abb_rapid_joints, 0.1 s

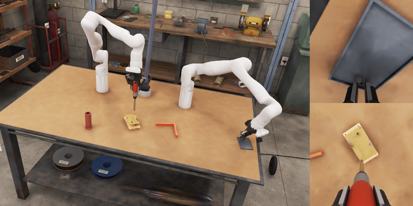R joints 12 39 -66 86 36 78 99, 359 24 246, -1 1 -100, 0 -100 -1, 34. L joints -53 64 -2 58 6 84 9, 350 754 33, -33 -29 -90, 66 -75 0, 10. Camera 1915 461 1125, -84 -16 -52, -23 97 8
T_ROB_R: MoveAbsJ [12.2,39.5,-66.4,86.1,36.2,78.0,99.0], vmax, fine, tool0;
T_ROB_R: g_MoveTo 34.3;
T_ROB_L: MoveAbsJ [-53.5,63.6,-1.7,57.6,6.3,84.4,9.3], vmax, fine, tool0;
T_ROB_L: g_MoveTo 10.0;

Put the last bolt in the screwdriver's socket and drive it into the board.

T_ROB_R: MoveAbsJ [12.2,39.5,-66.4,86.0,36.2,78.1,99.0], vmax, fine, tool0;
T_ROB_R: g_MoveTo 0.4;
T_ROB_L: MoveAbsJ [-53.5,63.8,-1.7,57.7,6.2,84.1,9.3], vmax, fine, tool0;
